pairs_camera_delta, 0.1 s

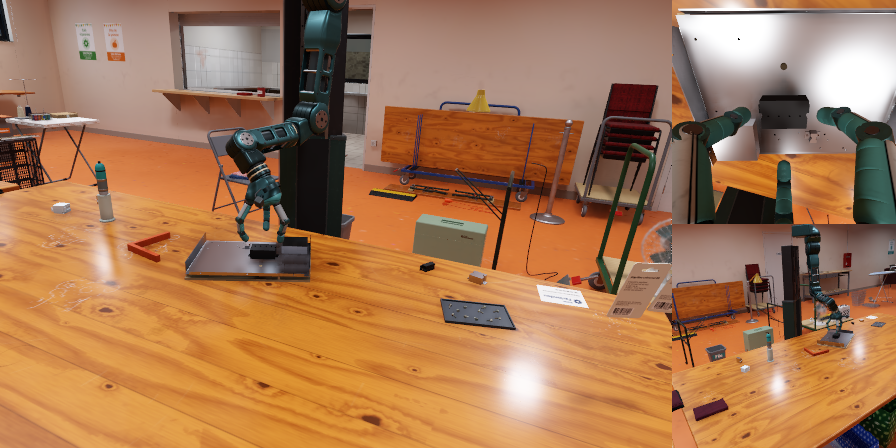R -197 25 1143, -6 93 37, -88 -22 41, 87, tips 0 -52 153, 45 26 152, -45 26 152. Base. Camera 494, 5 -94 -34

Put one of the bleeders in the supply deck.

position x=+2 y=-1 z=-1 grip=+1 thumb thumb_x=+0 thumb_y=+0 thumb_z=+0 index index_x=+0 index_y=+0 index_z=+0 middle middle_x=+0 middle_y=+0 middle_z=+0 | base forward=+0 left=+0 turn_left=+0.0
